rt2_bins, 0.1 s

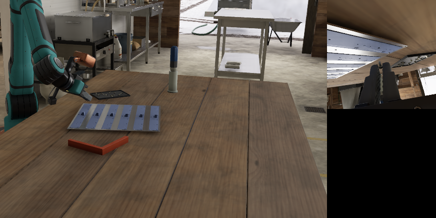R 442 -444 47, 51 62 -60, -77 64 0, 6. Base. Camera 666 -2103 502, 4 96 -29, 100 -3 3

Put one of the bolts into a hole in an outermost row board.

0 128 128 127 128 128 128 254 128 128 128
